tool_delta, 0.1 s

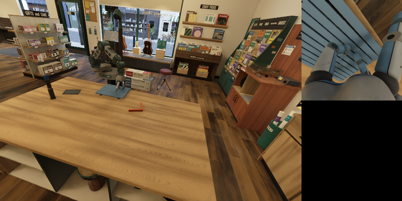R -277 649 1318, 0 100 0, 97 0 -23, 18, tips 0 -18 158, 124 0 138, 0 18 157, -124 0 138. Base. Camera 695, 5 51 86, 99 -10 0

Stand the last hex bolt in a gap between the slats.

R500500494500500500501t500499500i500500500m500500500r500500499
